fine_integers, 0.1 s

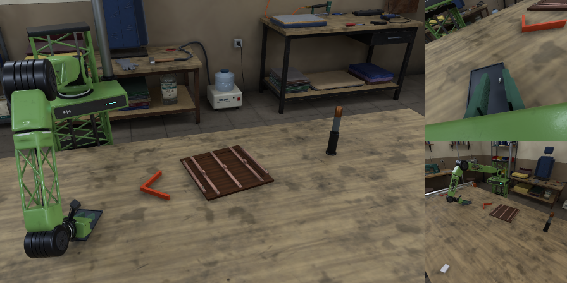R 782 -106 35, -74 54 -41, 59 80 0, 26. Base. Camera 1818 -158 874, -77 40 -50, 47 89 -1
78215,-10611,3461,-6294,-19109,-4087,2626,0,0,0

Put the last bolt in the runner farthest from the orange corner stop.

78112,-10492,3212,-6336,-19098,-4115,2126,-1,-5,-2
